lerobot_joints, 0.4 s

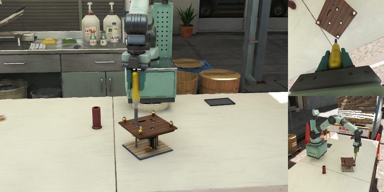R joints 7 44 -3 68 2 68 10, 592 -118 306, 1 -1 -100, 33 94 -1, 34. Camera 1838 -210 707, -94 9 -33, 9 100 1
{"j1.pos": 6.5, "j2.pos": 44.4, "j3.pos": -3.2, "j4.pos": 67.7, "j5.pos": 2.0, "j6.pos": 67.5, "j7.pos": 9.7, "grip.pos": 37}

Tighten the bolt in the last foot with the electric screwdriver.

{"j1.pos": 5.7, "j2.pos": 43.5, "j3.pos": -3.2, "j4.pos": 69.5, "j5.pos": 1.9, "j6.pos": 66.5, "j7.pos": 10.5, "grip.pos": 0}
